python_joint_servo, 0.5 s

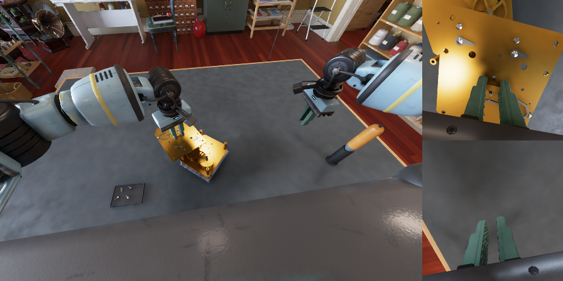R joints 100 66 -82 96 -95 88 -58, 492 -415 173, 0 0 -100, 100 -3 0, 14. L joints 103 19 -91 86 -97 86 -85, 515 57 147, 0 0 -100, -46 89 0, 18. Torso joints 449. Camera 161 -11 592, 57 -9 -82, -15 -99 0
right.servo_j([1.743, 1.149, -1.436, 1.680, -1.662, 1.532, -1.010])
right.gripper.move(0.014)
left.servo_j([1.805, 0.324, -1.581, 1.501, -1.701, 1.506, -1.477])
left.gripper.move(0.018)
torso.move(0.449)

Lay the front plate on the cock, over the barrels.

left.servo_j([1.823, 0.219, -1.595, 1.484, -1.683, 1.505, -2.024])
left.gripper.move(0.000)
